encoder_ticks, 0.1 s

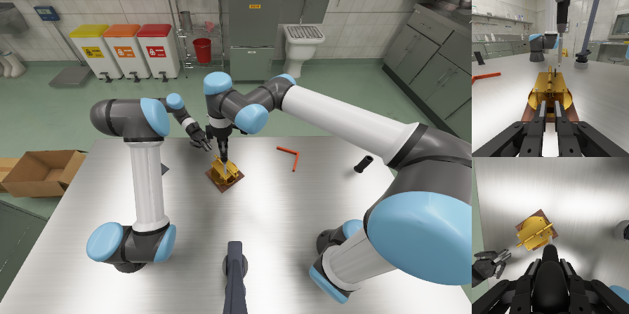R joints 43 6 90 96 90 127, 364 41 300, 0 0 -100, -99 -11 0, 35. L joints 0 45 77 48 52 10, 540 141 108, -76 -62 -22, -63 78 0, 12. Camera -86 -1 856, 60 -1 -80, -2 -100 0
2533,2120,3075,3145,3074,3487,35,2046,2562,2920,2590,2644,2159,12

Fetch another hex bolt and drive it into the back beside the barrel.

2534,2121,3091,3163,3075,3488,25,2046,2562,2920,2591,2644,2160,12
